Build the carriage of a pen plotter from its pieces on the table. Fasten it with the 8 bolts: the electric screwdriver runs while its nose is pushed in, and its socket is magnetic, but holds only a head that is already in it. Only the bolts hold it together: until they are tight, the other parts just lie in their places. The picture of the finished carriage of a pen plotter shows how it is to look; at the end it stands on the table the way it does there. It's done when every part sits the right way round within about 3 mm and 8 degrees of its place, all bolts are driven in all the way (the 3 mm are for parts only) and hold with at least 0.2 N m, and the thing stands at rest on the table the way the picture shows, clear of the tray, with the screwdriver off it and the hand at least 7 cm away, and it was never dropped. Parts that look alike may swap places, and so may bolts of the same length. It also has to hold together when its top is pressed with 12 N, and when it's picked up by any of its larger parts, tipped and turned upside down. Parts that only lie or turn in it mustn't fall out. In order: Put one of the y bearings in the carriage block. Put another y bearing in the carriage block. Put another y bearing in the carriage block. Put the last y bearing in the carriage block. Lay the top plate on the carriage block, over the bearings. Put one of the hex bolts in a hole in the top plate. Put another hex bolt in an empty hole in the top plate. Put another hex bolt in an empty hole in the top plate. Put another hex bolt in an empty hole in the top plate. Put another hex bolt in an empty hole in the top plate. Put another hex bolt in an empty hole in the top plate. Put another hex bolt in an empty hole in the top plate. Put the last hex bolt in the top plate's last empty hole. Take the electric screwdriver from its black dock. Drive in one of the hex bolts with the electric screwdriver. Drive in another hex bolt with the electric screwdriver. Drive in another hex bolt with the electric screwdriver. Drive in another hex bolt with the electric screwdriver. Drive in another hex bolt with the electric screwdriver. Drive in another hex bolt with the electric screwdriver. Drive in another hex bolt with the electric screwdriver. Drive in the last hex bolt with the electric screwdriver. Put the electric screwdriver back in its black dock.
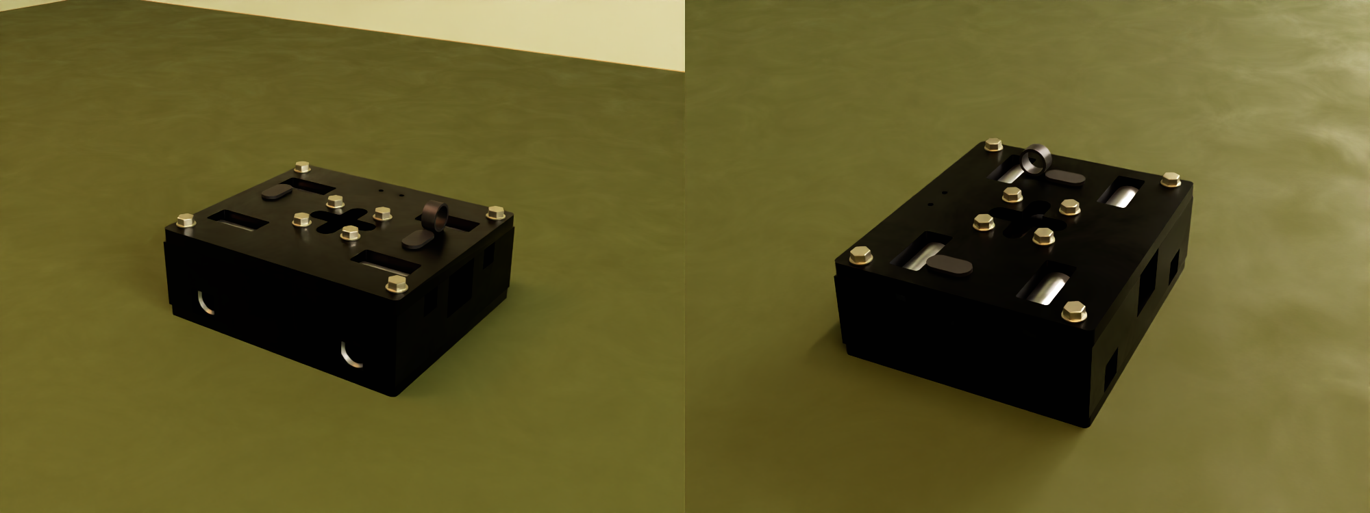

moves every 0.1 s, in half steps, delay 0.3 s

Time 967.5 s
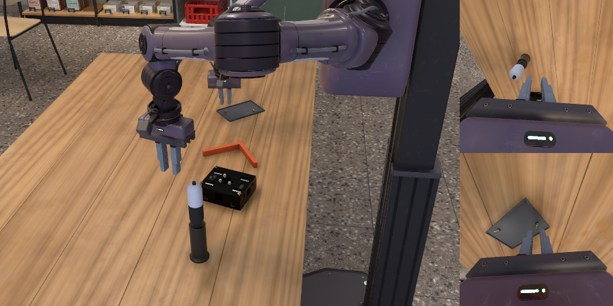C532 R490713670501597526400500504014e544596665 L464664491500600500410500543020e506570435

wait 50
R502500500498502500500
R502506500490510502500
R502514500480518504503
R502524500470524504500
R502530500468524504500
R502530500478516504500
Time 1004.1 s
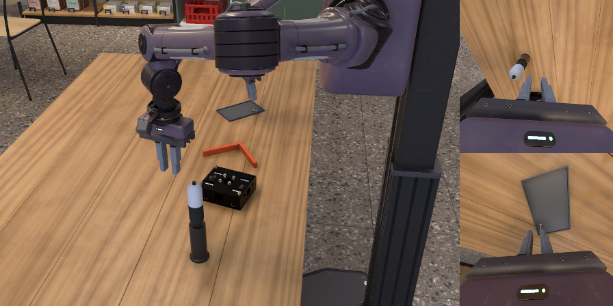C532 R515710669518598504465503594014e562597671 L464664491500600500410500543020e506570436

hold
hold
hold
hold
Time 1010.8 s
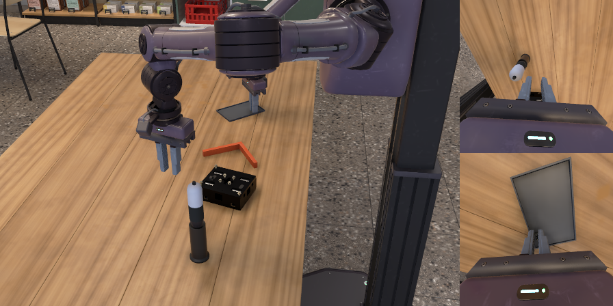C532 R515722670500600499465501593008e567599671 L464664491500600500410500543020e506570436

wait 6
R501502504
R499500508
R498502511
R498502509
R498502509
hold
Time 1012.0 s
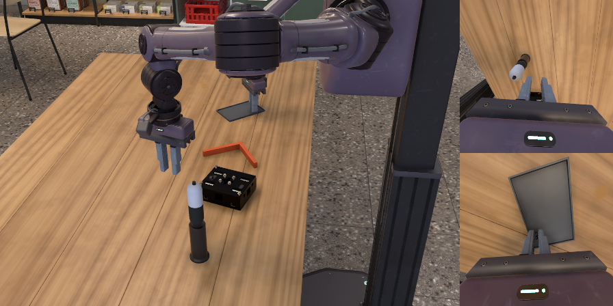C532 R515722671500600499465501594008e567599671 L464664491500600500410500543020e506570436

hold
hold
hold
hold
hold
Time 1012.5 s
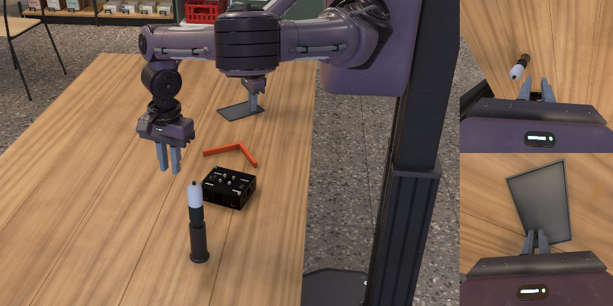C532 R514722672500600500465500594008e567599671 L464664491500600500410500543020e506570436

hold
R502502502500500500515
R502502502500500500506
hold
R504502499
hold
R502492498502500498500
R502484500503500495500
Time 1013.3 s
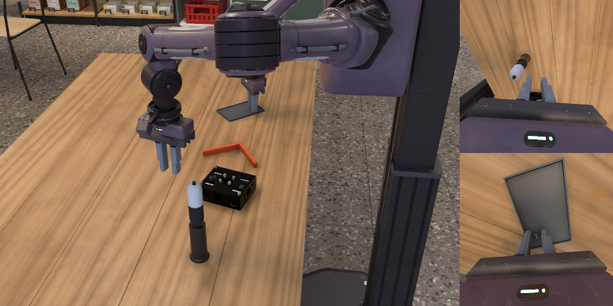C532 R514722673500600500465500594016e567599671 L464664491500600500410500543020e506570436

R500472498505500485500
R502460498511500472500
R497458496513500469500
R498468498511500473500
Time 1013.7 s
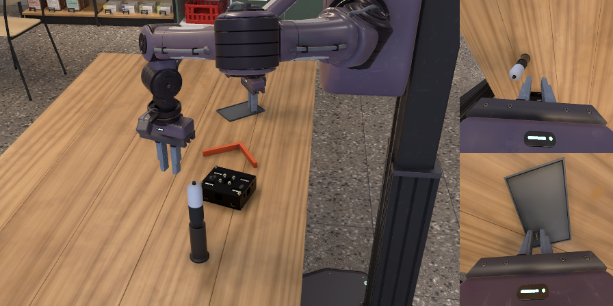C532 R514721673502600500464500593014e567599671 L464664491500600500410500543020e506570436

R502482498507500484500e457500490
R504492497
hold
hold
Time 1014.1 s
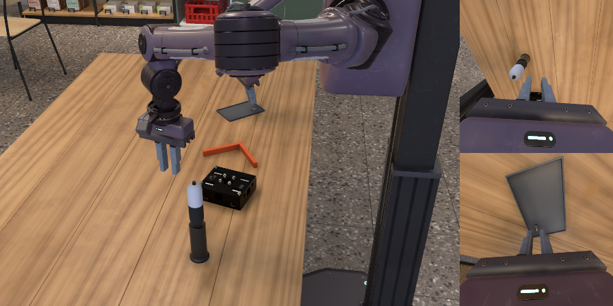C532 R514714673522597508465500594014e557600669 L464664491500600500410500543020e506570436

hold
hold
hold
hold
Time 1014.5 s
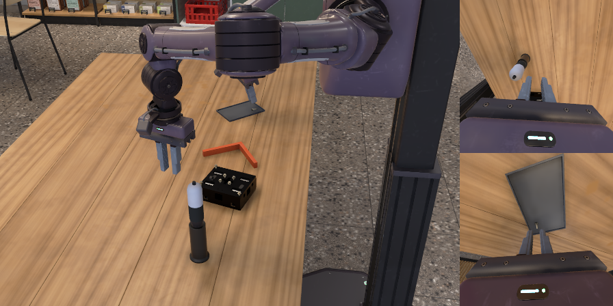C532 R515713673524597509465500594014e555599669 L464664491500600500410500543020e507570435

hold
hold
hold
hold
hold
